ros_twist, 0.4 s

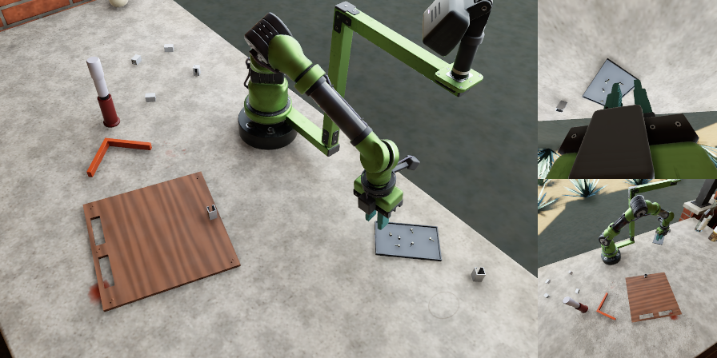R 41 452 76, -16 3 -99, 7 -100 -4, 24. Camera 659 857 970, -41 -54 -74, -79 61 0

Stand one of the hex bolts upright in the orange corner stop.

twist: {linear: {x: -0.135, y: 0.136, z: -0.055}, angular: {x: -0.04, y: -0.32, z: 0.16}}
gripper: {position: 0.024}
